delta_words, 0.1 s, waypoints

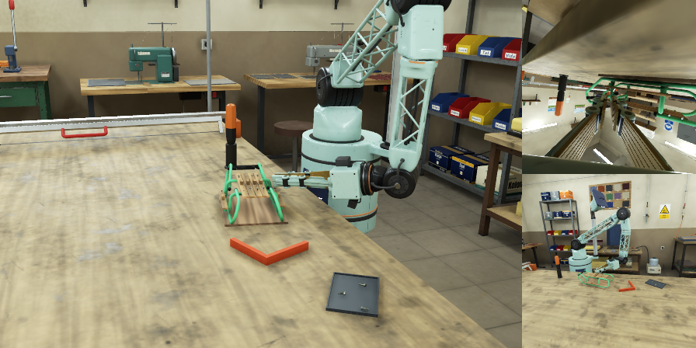R 65 477 1475, -91 15 39, -40 1 -92, 11. Base. Camera 547, 0 30 95, 100 -1 0

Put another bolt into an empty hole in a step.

R right 5 up 7 near 13 tipleft 1 B500499500
